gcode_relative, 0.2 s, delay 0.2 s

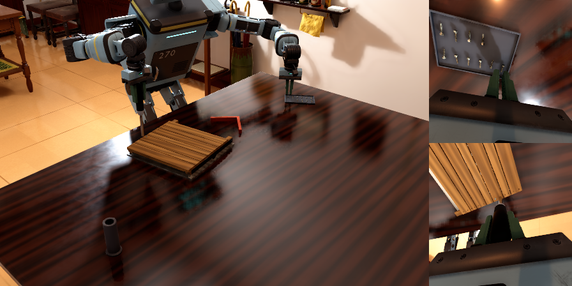R 510 -430 224, 0 0 -100, 17 -99 0, 30. L 518 411 29, 0 0 -100, -72 -69 0, 8. Base. Camera 1921 -1150 920, -69 53 -50, 61 79 0

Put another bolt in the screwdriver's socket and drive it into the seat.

T1 G91 G1 X-0.7 Y0.0 Z-1.4 A0.0 B0.0 C0.0 S0.0
T2 G91 G1 X0.0 Y0.0 Z0.0 A0.0 B0.0 C0.0 S8.8
